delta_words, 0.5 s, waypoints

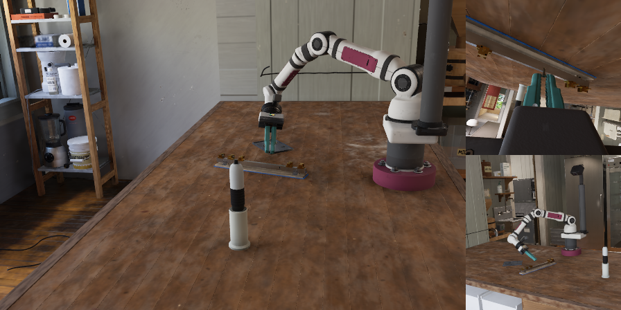R 100 459 1462, -10 60 -79, 99 15 -1, 6. Camera 516, -1 31 95, 100 4 0

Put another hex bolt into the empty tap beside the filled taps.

R left 51 up 12 near 6 tipnear 15 cw 16 tipright 6 close 1
